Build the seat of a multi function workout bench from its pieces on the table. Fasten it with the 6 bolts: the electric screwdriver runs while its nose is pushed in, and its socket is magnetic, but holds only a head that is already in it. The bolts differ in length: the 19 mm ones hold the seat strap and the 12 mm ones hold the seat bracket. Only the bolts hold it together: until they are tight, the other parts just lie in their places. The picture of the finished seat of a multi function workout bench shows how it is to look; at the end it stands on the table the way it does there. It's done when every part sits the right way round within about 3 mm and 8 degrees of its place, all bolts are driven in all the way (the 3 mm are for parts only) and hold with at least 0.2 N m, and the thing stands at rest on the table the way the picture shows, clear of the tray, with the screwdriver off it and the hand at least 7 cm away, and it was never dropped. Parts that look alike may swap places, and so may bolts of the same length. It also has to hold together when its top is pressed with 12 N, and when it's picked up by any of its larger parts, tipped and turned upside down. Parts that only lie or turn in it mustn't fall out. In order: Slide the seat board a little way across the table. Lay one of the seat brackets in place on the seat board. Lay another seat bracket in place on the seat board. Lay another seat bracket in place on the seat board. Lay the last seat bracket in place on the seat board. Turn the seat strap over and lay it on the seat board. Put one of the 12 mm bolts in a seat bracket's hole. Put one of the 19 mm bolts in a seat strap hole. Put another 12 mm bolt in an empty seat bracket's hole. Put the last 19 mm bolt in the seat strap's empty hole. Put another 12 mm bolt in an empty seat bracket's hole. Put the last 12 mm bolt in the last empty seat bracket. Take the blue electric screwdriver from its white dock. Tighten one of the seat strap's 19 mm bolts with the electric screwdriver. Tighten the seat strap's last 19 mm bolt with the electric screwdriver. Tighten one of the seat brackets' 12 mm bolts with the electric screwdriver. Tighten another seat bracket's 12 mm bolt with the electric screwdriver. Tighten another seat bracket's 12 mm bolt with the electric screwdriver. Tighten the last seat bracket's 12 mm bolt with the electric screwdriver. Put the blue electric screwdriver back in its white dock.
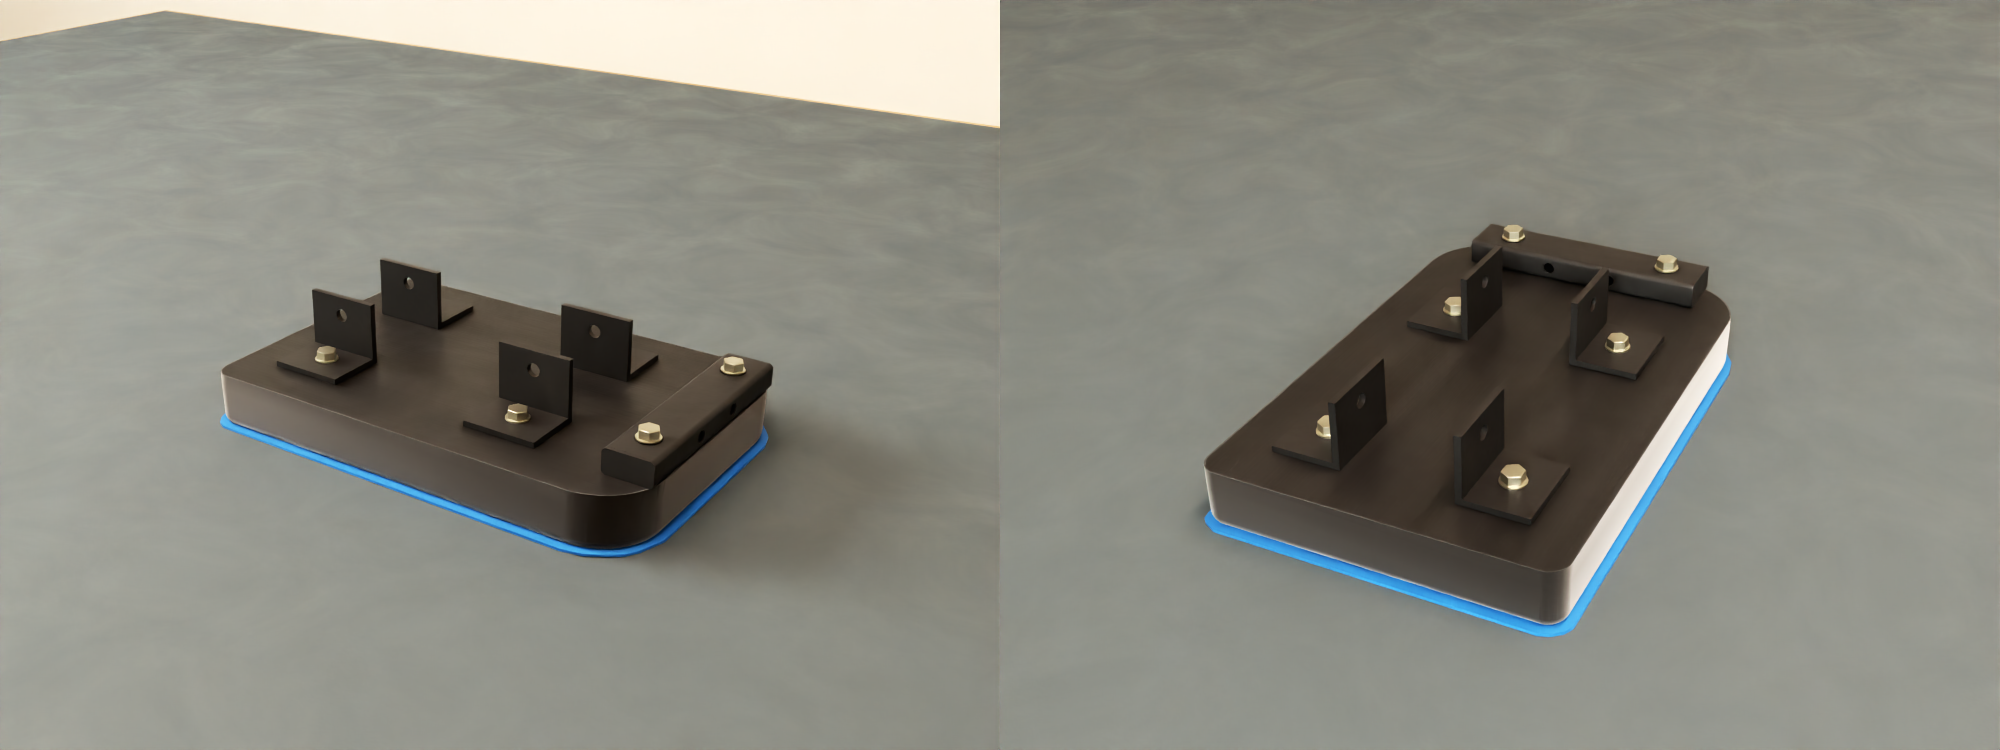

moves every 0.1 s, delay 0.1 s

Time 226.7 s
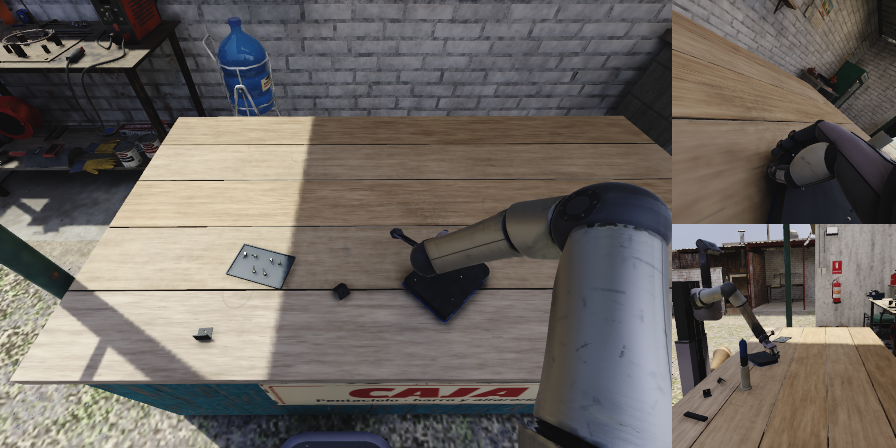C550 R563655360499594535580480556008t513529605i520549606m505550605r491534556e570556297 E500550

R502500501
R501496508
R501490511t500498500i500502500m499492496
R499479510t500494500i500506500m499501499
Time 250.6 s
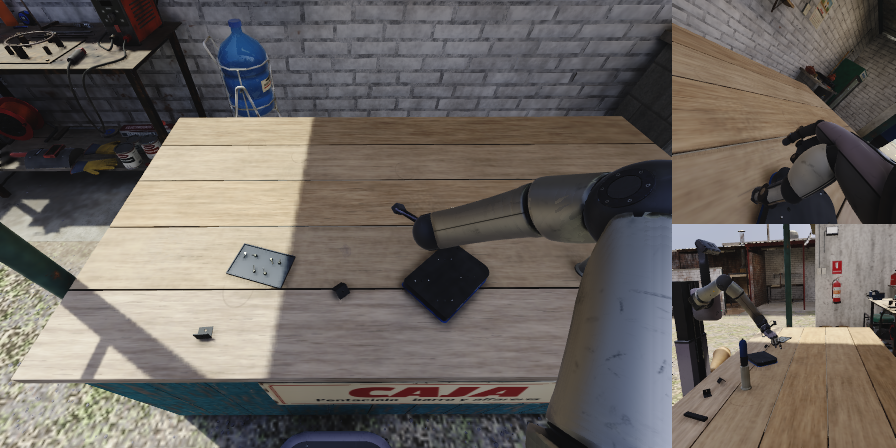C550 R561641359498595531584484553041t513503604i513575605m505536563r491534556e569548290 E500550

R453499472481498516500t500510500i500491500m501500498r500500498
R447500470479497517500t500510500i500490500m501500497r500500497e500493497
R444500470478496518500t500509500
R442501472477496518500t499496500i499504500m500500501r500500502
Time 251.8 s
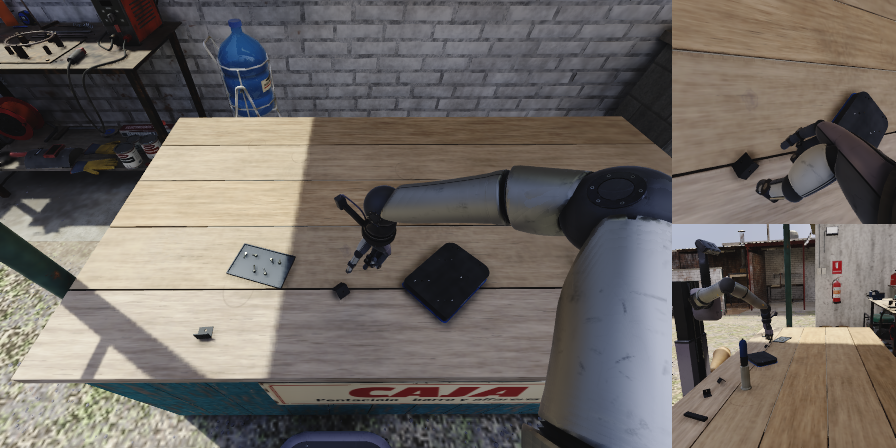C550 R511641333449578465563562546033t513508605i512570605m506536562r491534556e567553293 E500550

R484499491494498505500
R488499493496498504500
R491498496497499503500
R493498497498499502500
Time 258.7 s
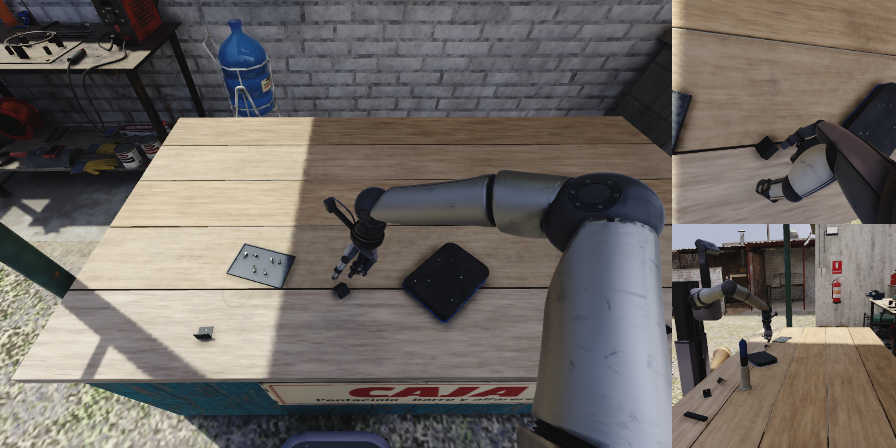C550 R505643330445572458558569543033t513508605i512570605m506536562r491534556e565556295 E500550

R498521499e497515505
R498518499
R496511497500500500500
R493505495
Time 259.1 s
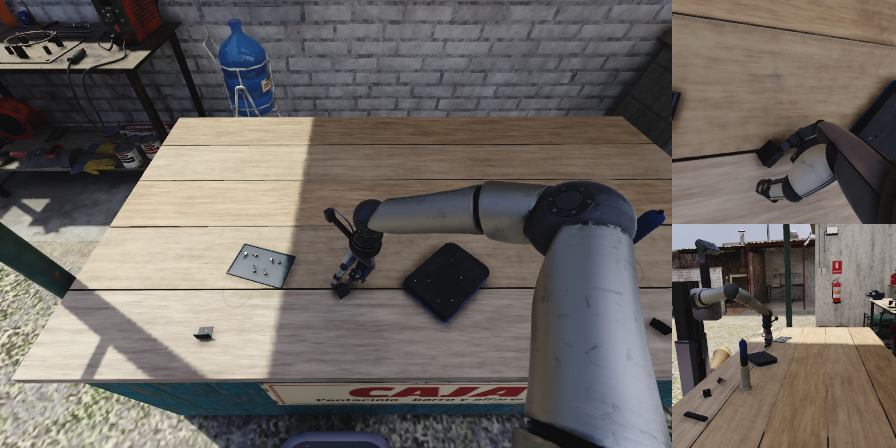C550 R505650330445572458558569543033t513508605i512570605m506536562r491534556e563560297 E500550

R491500493
R490499493
R492497494
R494496496
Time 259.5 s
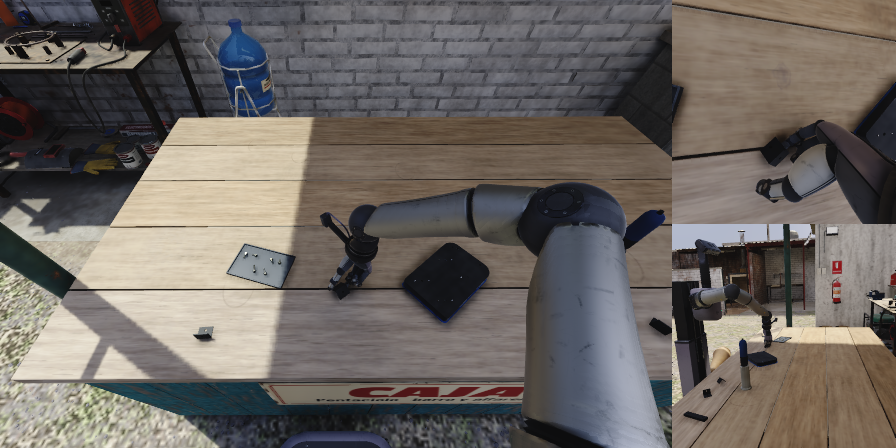C550 R502652328445572458558569543033t513508605i512570606m506536562r491534556e562561298 E500550

R496494496
R496492497
R496492496
R495492495
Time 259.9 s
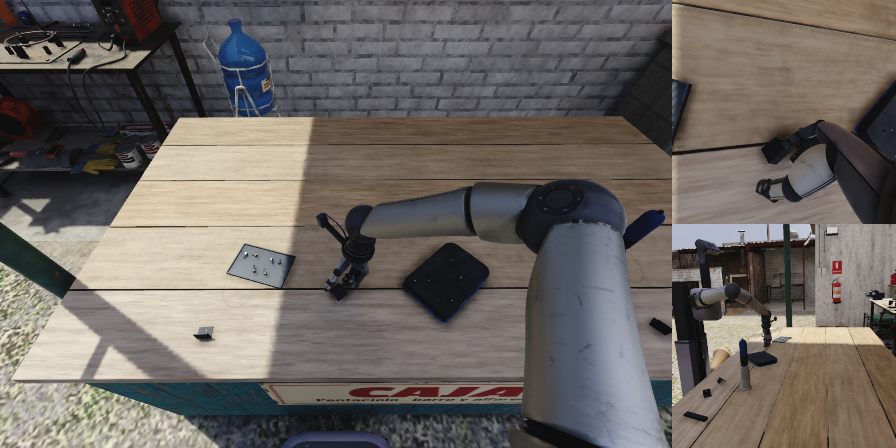C550 R501650327445572458558569543033t513508605i512570606m506536562r491534556e561559297 E500550

R494493494
R493493494
R492494494
R491496494
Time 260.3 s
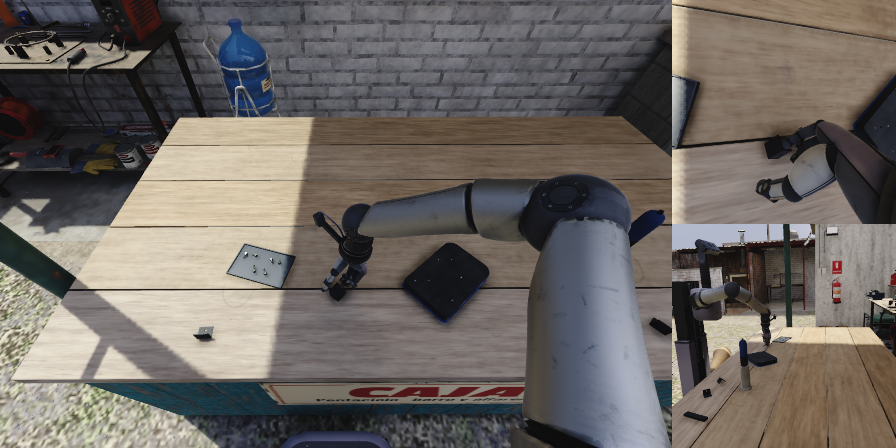C550 R499648326445572458558569543033t513508605i512570606m506536562r491534556e561557297 E500550

R492497494
R493498494
R494499495
R495499496
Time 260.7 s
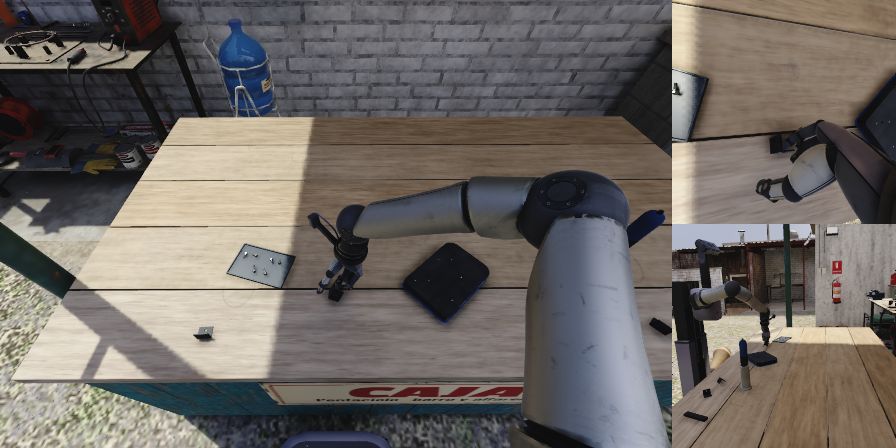C550 R496647324445572458558569543033t513508605i512570606m506536562r491534556e559556297 E500550

R496496497
R497493498
R498493499
hold
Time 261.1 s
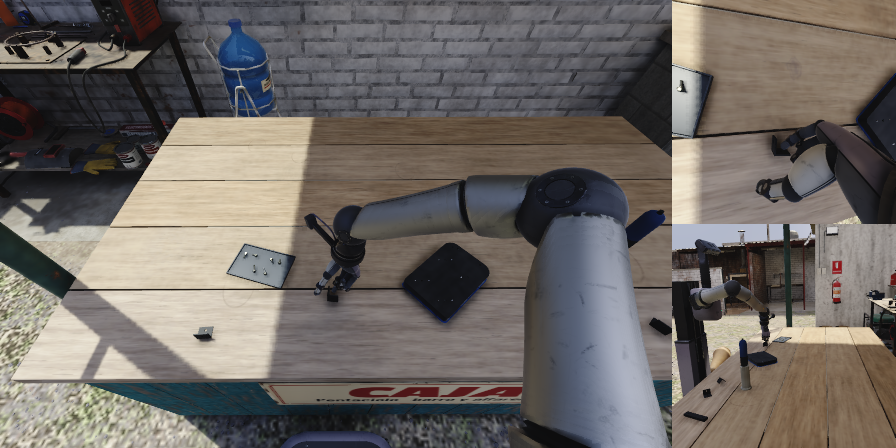C550 R495646323445572458558569543033t513508605i512570606m506536562r491534556e559556297 E500550

hold
hold
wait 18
R500496499
R500490499
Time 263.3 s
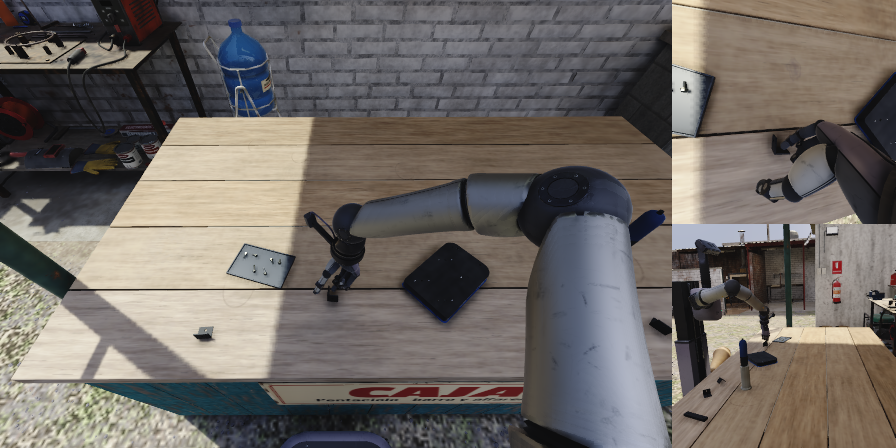C550 R495645323445572458558569543033t513508605i512570606m506536562r491534556e559555297 E500550

R500484499e506494497
R500482499
R499485499
R499491500
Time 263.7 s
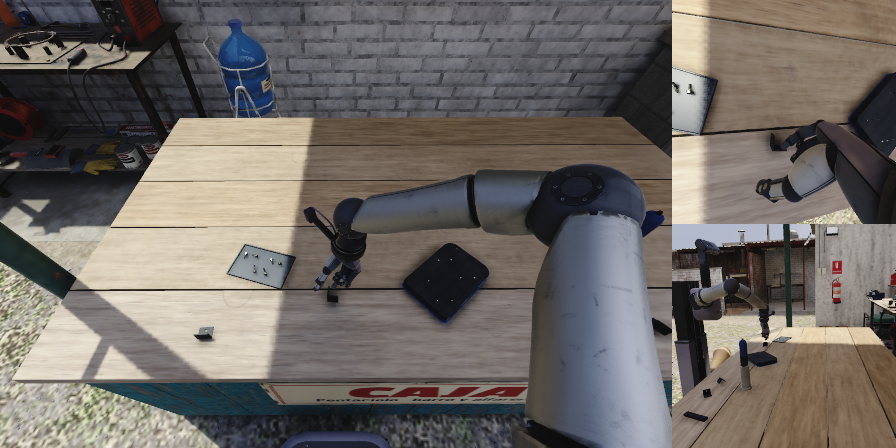C550 R496641323445572458558569543033t513508605i512570606m506536562r491534556e561553296 E500550

R499495500
hold
hold
hold
hold
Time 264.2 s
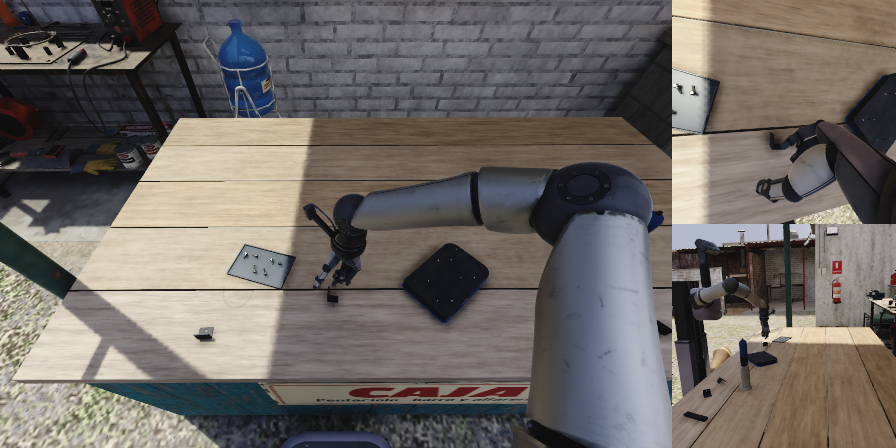C550 R495640324445572458558569543033t513508605i512570606m506536562r491534556e561553296 E500550

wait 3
Ri500501500m500500501
Rt500496500i501505500m499500507
Rt500491501i504508501m499505523
Rt500488500i505514499m499527538
Rt501490500i505513499m501545534
Rt500490498i502506499m503545519
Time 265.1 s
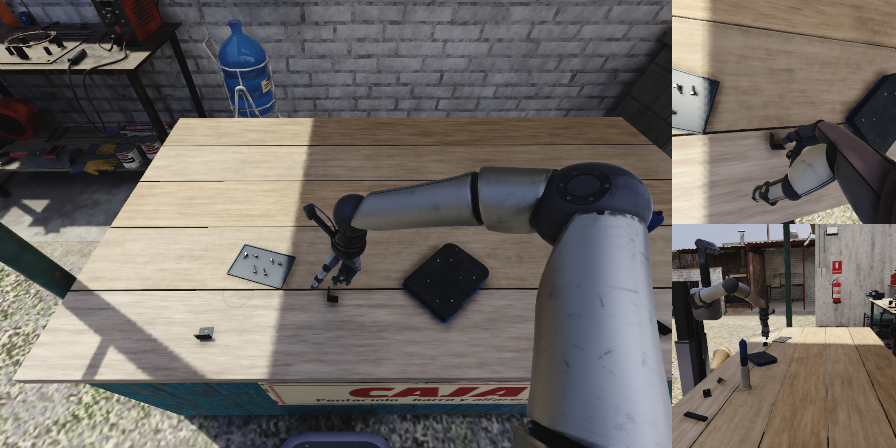C550 R495640324445572458558569543056t513498605i517583605m505549595r491534556e561553296 E500550

Ri502502500m500529504
Ri501502500m500514500
Rm499506499
hold
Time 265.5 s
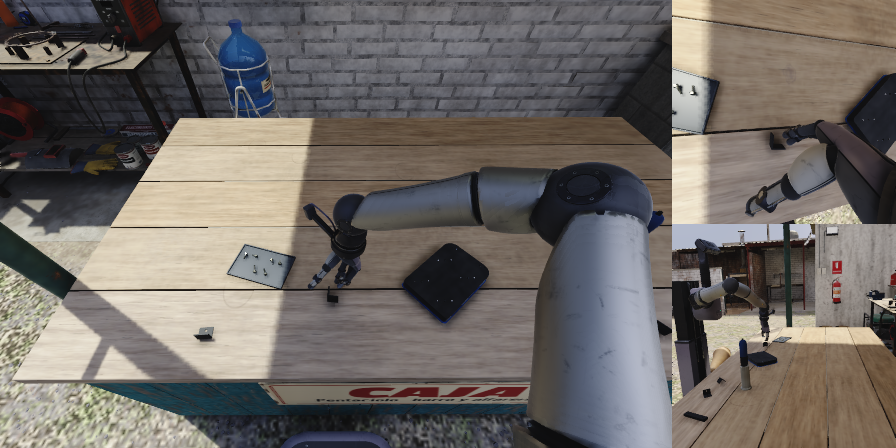C550 R495640324445572458558569543081t513490603i519588605m506589606r491534556e561553296 E500550

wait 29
Rt500505501i501498500m500497500
R499500500503493499500t500515501i501489500m500489500
R498500501508485499500t500515501i500489500m500487500
R497500501513475499500t500512500i500492499m500488500
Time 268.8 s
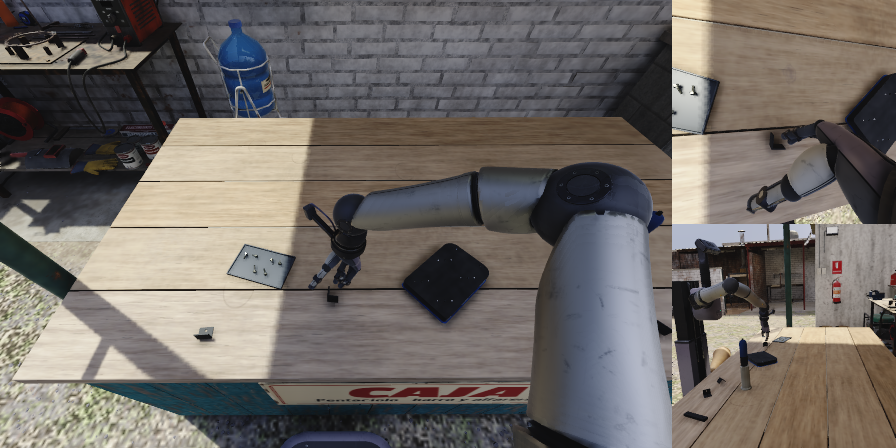C550 R496640324446573458557568546069t513499605i520579606m505583605r491534556e560553296 E500550

R496501501517468500500t500511500i500491499m500488500e499496498
R495501502519464502500t500513500i500488500m500488500
R496501502519463505500t500514500i500488500m500488500
R496501502518462508500t500511500i500488500m500488500
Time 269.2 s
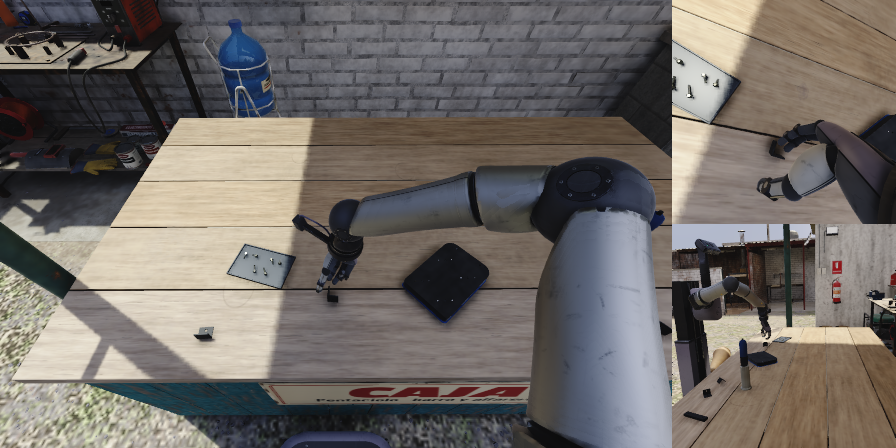C550 R495640324460580455539559570044t513512605i520569605m505569605r491534556e560551296 E500550

R496501502517462511500t500500499i500499500m500499500e520510496
R497502502515462513500t500504499i500497500m500497500r500500498
R497502503513462515500t501508498i500495499m500496499
R497502503511462516500r500500497
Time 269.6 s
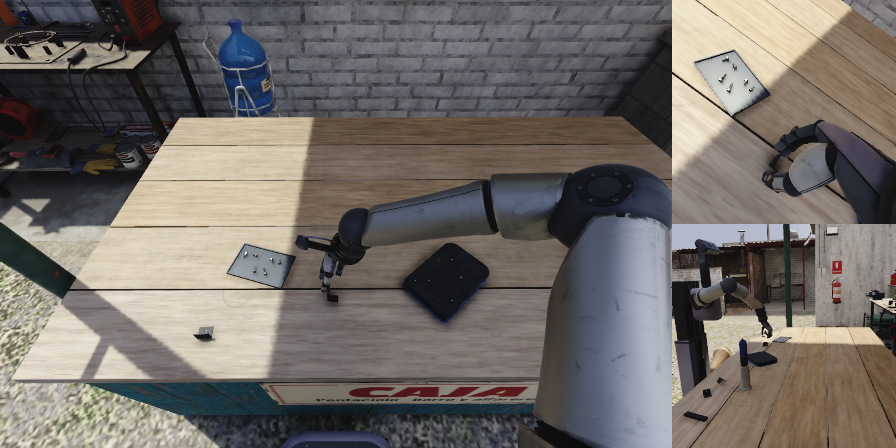C550 R494641326471585457493543590027t513521604i520560605m505561605r491534555e568555294 E500550

R497502503510462517500
R497502503507462518500t500503500i499498500m500497500r500500498
R498503503505462519500t500502500i499498500m500498500r500500498
R498503504502461520500t500502500i500498500m500498500r500500498e510559497
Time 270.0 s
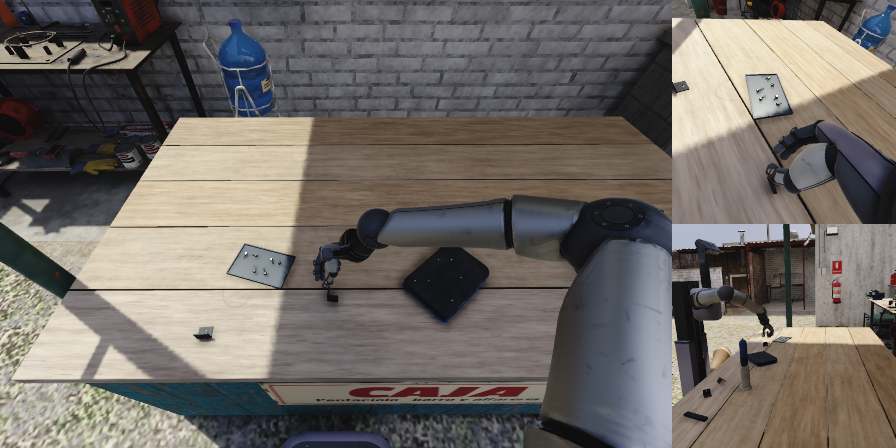C550 R493642327474585453448529581014t514529603i519555605m505556604r491534552e575569292 E500550

R499503504500461520500t499494502i501501501m500500501r500500502
R498502504498462519500r500500504
R497501503497465517500r500500504
R496501502496470515500i500501500
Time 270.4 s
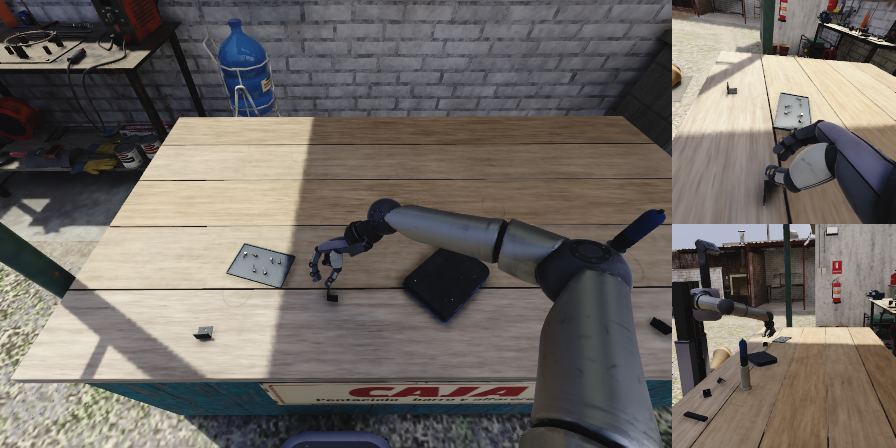C550 R493642328479579443415514550018t513524605i520555605m505555605r491534554e572584294 E500550

R496502501496476512500t500499500
R497502500496482508500
R498501500497486505500
R499500500498490504500
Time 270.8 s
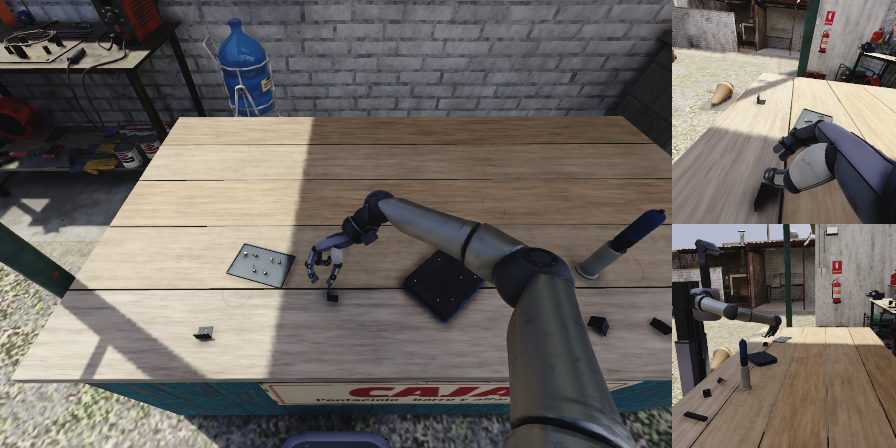C550 R492643328485574435404504527020t513523605i520556605m505555605r491534555e565589296 E500550

R499500500499492503500
R498500500499494502500
R498500500499496501500
hold
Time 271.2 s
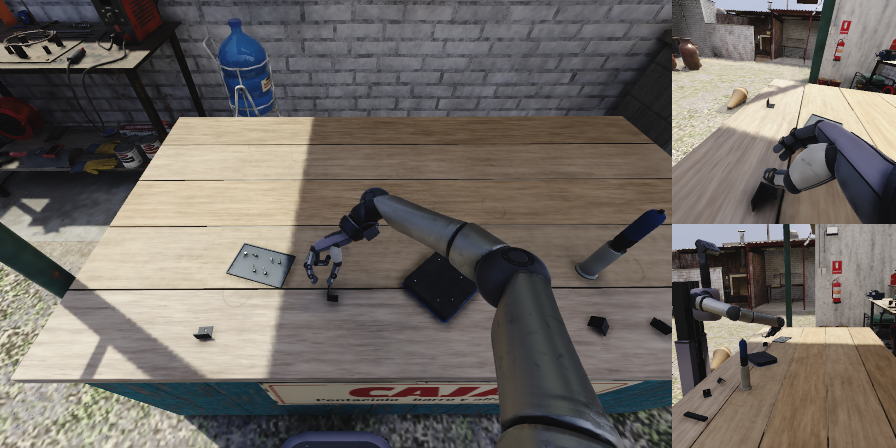C550 R492643328489573432401500517020t512523605i520556605m505555605r491534555e560591298 E500550

R499500500500499500500
hold
hold
R499499499
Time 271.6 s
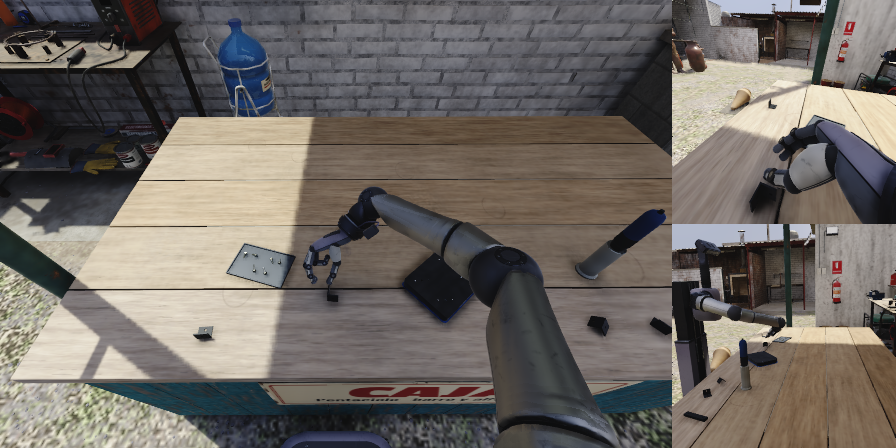C550 R492643329490572431401500515020t512523605i520556605m505555605r491534555e559591298 E500550

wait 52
R503505498
R508514498500499500500
R511522497
R510526497
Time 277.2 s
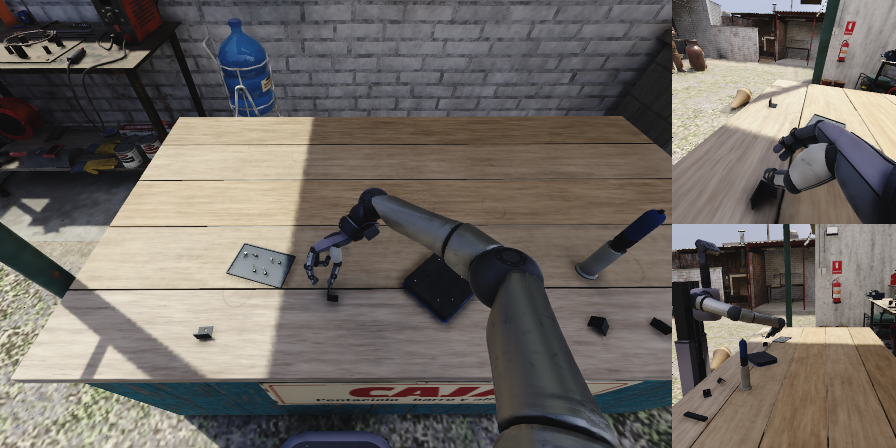C550 R493644328490572431401500515020t512523605i520556605m505555605r491534555e559592298 E500550

R506525497
R503523498e492515496
R501517498
hold
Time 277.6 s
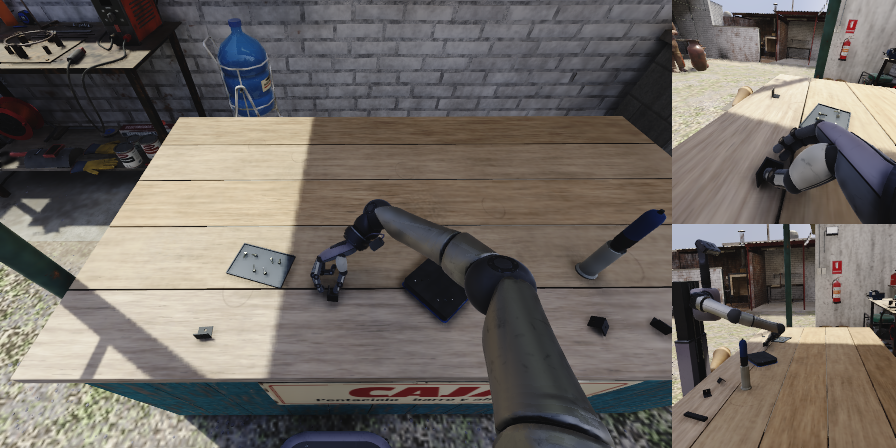C550 R496654328490572431401500514020t512523605i520556605m505555605r491534555e557597297 E500550

hold
hold
hold
R499499500
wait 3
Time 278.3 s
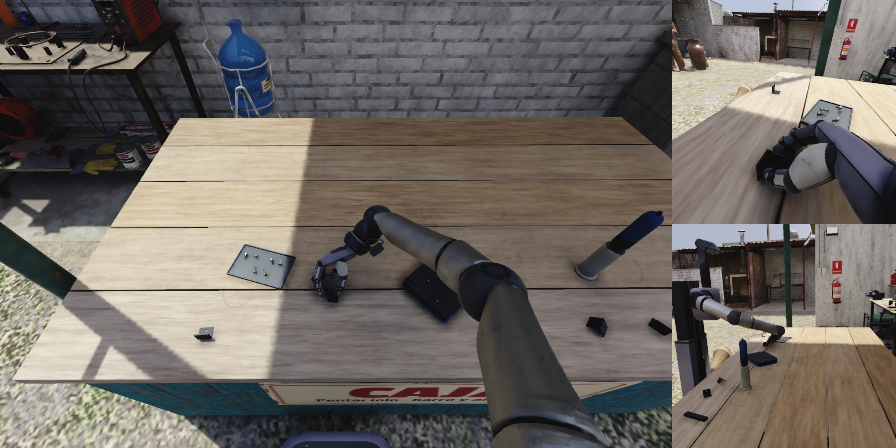C550 R496656327491572431401500514020t512523605i520556605m505555605r491534555e556599296 E500550

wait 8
Rt500506500i500495500m500495500
hold
Rt500506500i500494500m500495500
Rt500506500i500494500m500494500
Rt500505500i500494500m500495500
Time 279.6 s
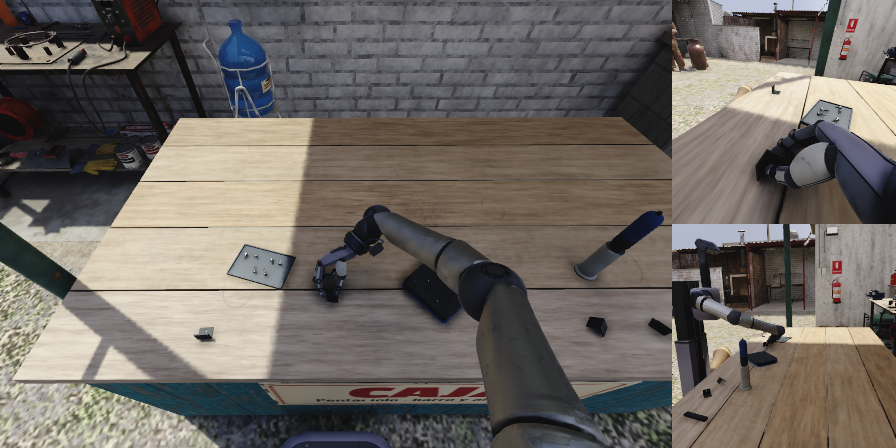C550 R496656327491572431401500514008t513529605i520550606m505550606r491534555e556599296 E500550

Rt500506500i500494500m500494500
Rm500498499
Rt500506497i499497498m500497498
Rt501511495i498495497m499495497r500500498
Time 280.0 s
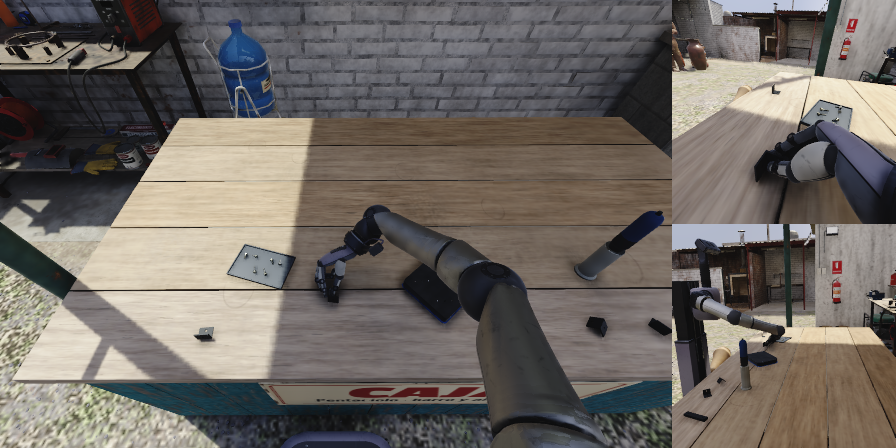C550 R496656328490572431401500514000t513533605i521545606m505546606r491534555e556599296 E500550

Rt502515494i498494497m499494497
R499497498503498500500t502514495r500500497
R498493497509495499500t502513495m500494497
R498490497515493499500i498493497r500500498
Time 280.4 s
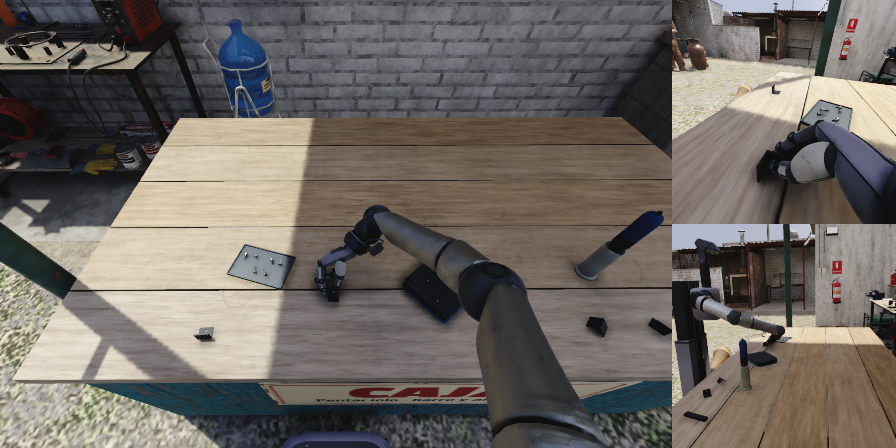C550 R496656327491573432401500513000t512535604i520545605m505545605r491534553e557598296 E500550

R498490496519492499500r500500498
R498492496521491499500r500500498
R498494495521490500500r500500498
R499496496521490500500r500501498
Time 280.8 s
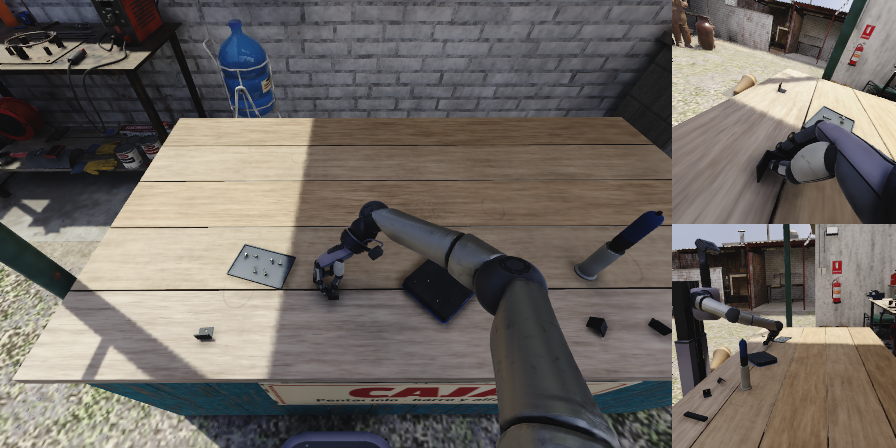C550 R496654327498586448400500504000t512535604i519545605m505545605r491534550e563593296 E500550

R499498495521490501500r500501498
R499498496521491501500
R499499496521491502500r500501499
R499498496521491503500i499494498r500501499e517495493
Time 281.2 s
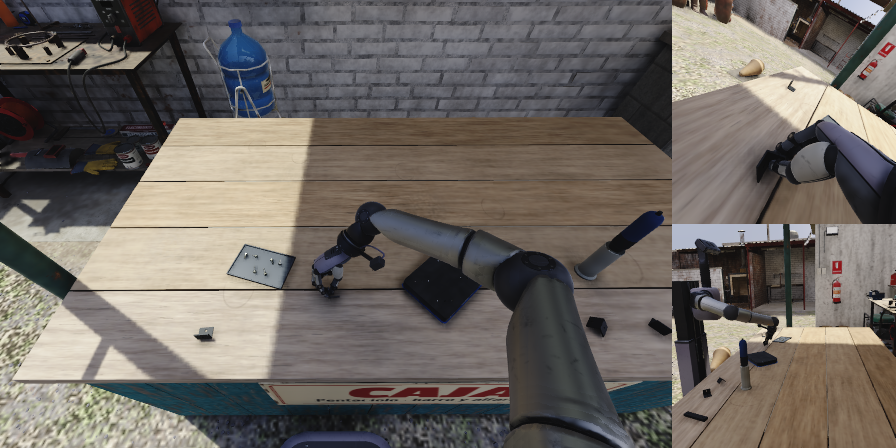C550 R496654327502595470400500492000t512535604i519545605m505545605r491535548e569589295 E500550

R499499495521490503500
R500498495521490504500t501512495r500501499
R500499494521490504500
R500499494520491505500
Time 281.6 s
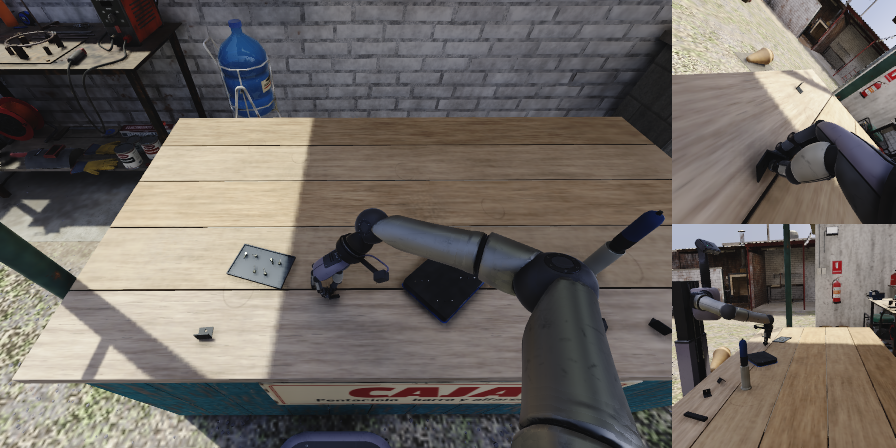C550 R496653326502600491402500483000t513535604i519545605m505545605r491536547e572588293 E500550

R500500495520491505500
R501500495520491506500
R501500495520490506500e517503487
R502499495520490507500
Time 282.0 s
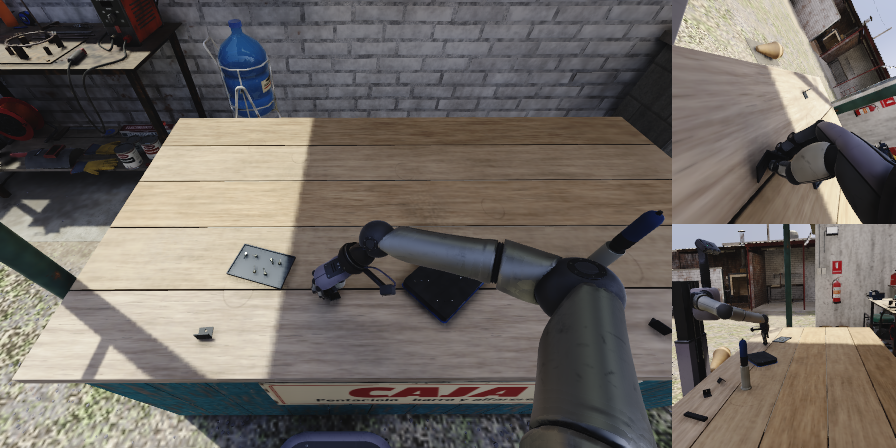C550 R496653326495598517404500471000t512535604i519545605m505545605r491536547e579587289 E500550

R501499495520490508500
R501500495519491508500
R501501495519491509500
R501502496519491509500
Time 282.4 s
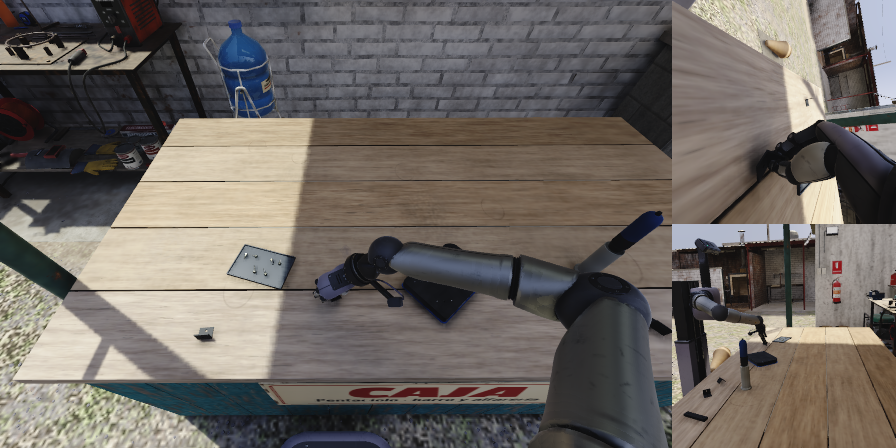C550 R496653325485592535408500462000t512535604i519545605m505545605r491536547e583589285 E500550

R501503496519491509500
R501505497518491509500
R501508496517491510500
R501508497513493508500
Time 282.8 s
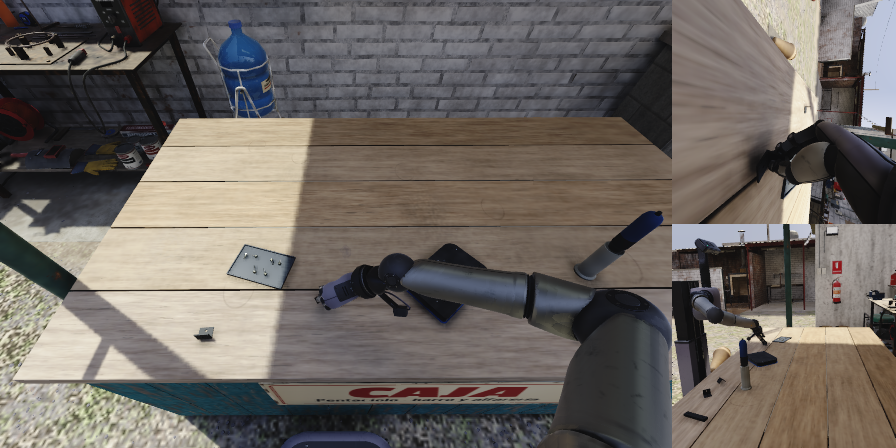C550 R496654324472581552412500452000t512535604i519545605m505545605r491536547e588591280 E500550

hold
R500502500504498502500
R499500500
hold
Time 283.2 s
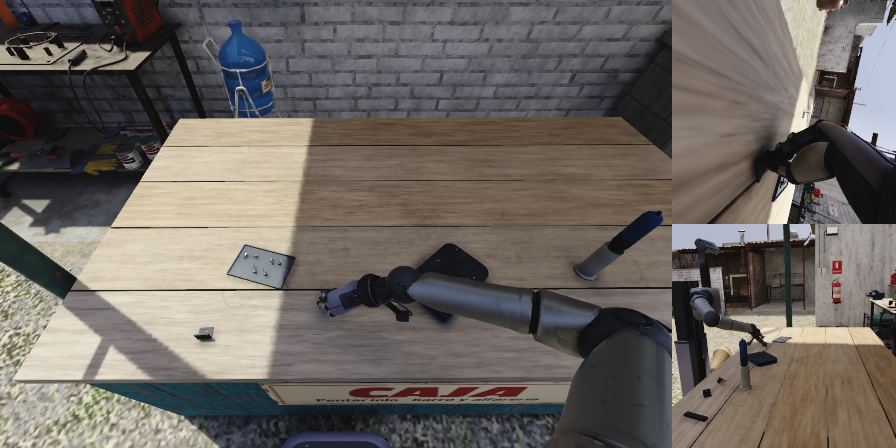C550 R496656324463572559415500447000t512535604i519545605m505545605r491536547e589595276 E500550

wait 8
Rt501511496
Rt500505498i500497499m500497499
Rt500499500i500501500m500501500
Rt500499500i500502500m500502500
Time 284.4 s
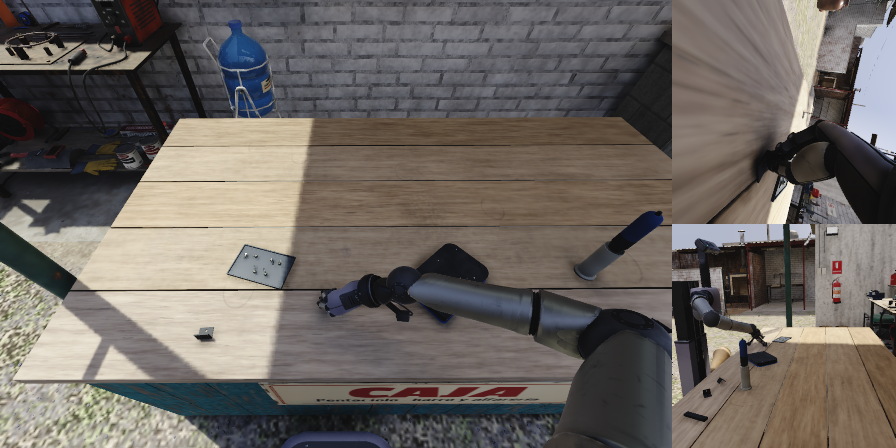C550 R496656324463572559415500447000t512534604i520545605m506545605r491536547e590595276 E500550

Rt500498500i500503500m500503500
Rt500497500i500504500m500504500
Rt500491500i500508500m500508500r500499502
Rr500498505
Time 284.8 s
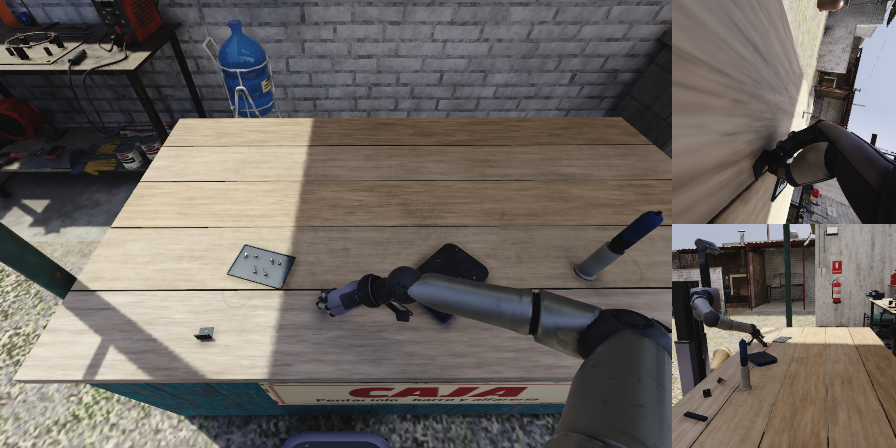C550 R496656324463572559415500447006t512531604i520549605m506549605r491536547e590595276 E500550

Ri500505500m500505500r500498505
Rr500499505
Rr500499504
R499499500496500497500r500500503
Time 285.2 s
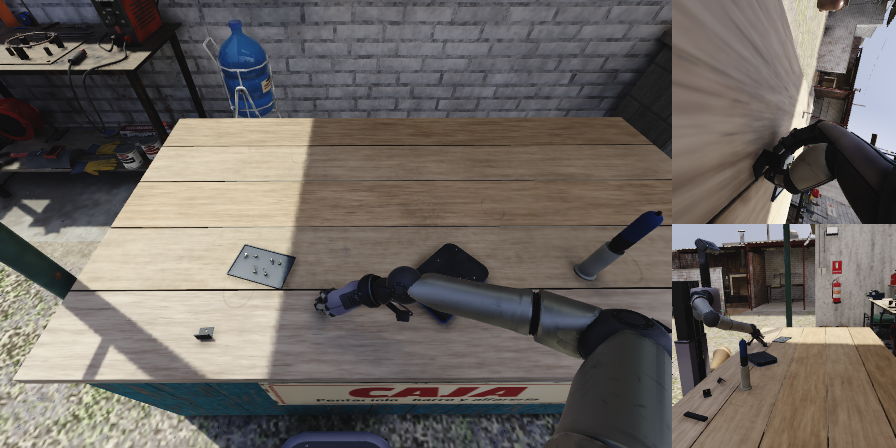C550 R496656324463572559415500447019t512524604i520555605m506555605r491534552e590595276 E500550

R498499501491500494500
R498497502485500490500e489492516
R498497502482500488500
R498497501481500487500
